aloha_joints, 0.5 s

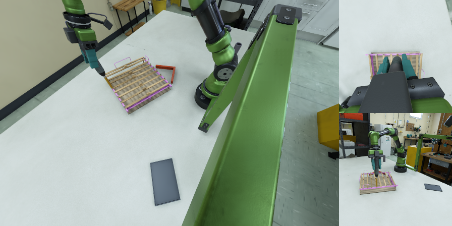R joints -13 34 15 67 -17 81 -76, 485 249 221, 7 30 -95, 97 -26 -1, 34. Camera 12 444 528, 23 -41 -88, -87 -49 0
[-0.219, 0.601, 0.261, 1.169, -0.299, 1.414, -1.320, 0.37]

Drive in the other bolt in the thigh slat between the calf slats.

[-0.219, 0.599, 0.261, 1.166, -0.300, 1.418, -1.322, 0.00]
